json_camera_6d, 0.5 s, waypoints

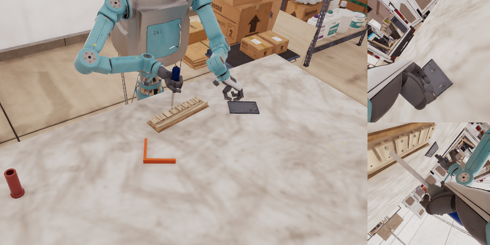R -27 -146 1559, 26 66 -71, 95 -6 30, 0, tips 37 63 103, 20 34 73, 6 33 72. L 238 -107 1741, -7 77 64, -100 -3 -7, 0, tips 18 -36 107, 18 -58 108, 7 -43 75. Base. Camera 1060, 6 -77 -64
{"right": {"position": [-0.027, -0.146, 1.559], "rotation": [-0.157, 0.749, 0.643, 0.953, -0.057, 0.298], "gripper": 0.000, "thumb": [0.037, 0.063, 0.103], "index": [0.020, 0.034, 0.073], "middle": [0.006, 0.033, 0.072]}, "left": {"position": [0.238, -0.107, 1.741], "rotation": [0.032, 0.641, -0.767, -0.997, -0.030, -0.067], "gripper": 0.000, "thumb": [0.018, -0.036, 0.107], "index": [0.018, -0.058, 0.108], "middle": [0.007, -0.043, 0.075]}, "base": [0.000, 0.000, 0.000]}

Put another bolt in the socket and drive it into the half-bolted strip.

{"right": {"position": [-0.036, -0.147, 1.556], "rotation": [-0.075, 0.742, 0.666, 0.961, -0.124, 0.247], "gripper": 0.000, "thumb": [0.035, 0.066, 0.102], "index": [0.022, 0.047, 0.055], "middle": [0.006, 0.044, 0.057]}, "left": {"position": [0.237, -0.108, 1.741], "rotation": [0.032, 0.641, -0.767, -0.997, -0.030, -0.067], "gripper": 0.000, "thumb": [0.018, -0.035, 0.107], "index": [0.018, -0.058, 0.108], "middle": [0.007, -0.043, 0.075]}, "base": [0.000, 0.000, 0.000]}
